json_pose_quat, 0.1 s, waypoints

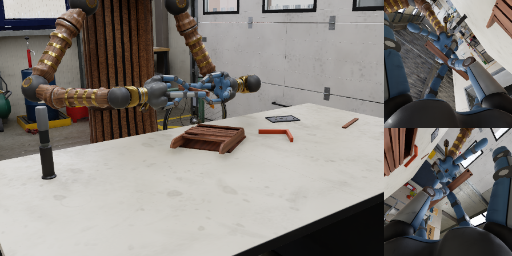R 558 -23 989, 0 100 0, 0 0 100, 0, tips 0 -9 179, 126 0 172, 0 9 179, -131 0 170. L 559 49 976, 0 -100 0, 0 0 -100, 7, tips 0 13 179, 144 0 159, 0 -14 179, -146 0 158. Base. Camera 1891 -872 1266, -80 53 -27, 55 83 -2
{"right": {"position": [0.558, -0.023, 0.989], "rotation": [0.002, 0.001, 0.709, 0.705], "gripper": 0.000, "thumb": [0.000, -0.009, 0.179], "index": [0.126, 0.000, 0.172], "middle": [0.000, 0.009, 0.179], "ring": [-0.131, 0.000, 0.170]}, "left": {"position": [0.559, 0.049, 0.976], "rotation": [0.000, -0.003, 0.706, -0.708], "gripper": 0.007, "thumb": [0.000, 0.013, 0.179], "index": [0.144, 0.000, 0.159], "middle": [0.000, -0.014, 0.179], "ring": [-0.146, 0.000, 0.158]}, "base": [0.000, 0.000, 0.000]}

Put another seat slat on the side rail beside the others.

{"right": {"position": [0.558, -0.023, 0.988], "rotation": [0.000, 0.003, 0.710, 0.705], "thumb": [0.000, -0.005, 0.177], "index": [0.127, 0.000, 0.171], "middle": [0.000, 0.003, 0.175], "ring": [-0.134, 0.000, 0.167]}, "left": {"position": [0.558, 0.022, 0.988], "gripper": 0.008, "index": [0.147, 0.000, 0.157], "middle": [-0.001, -0.014, 0.179]}}
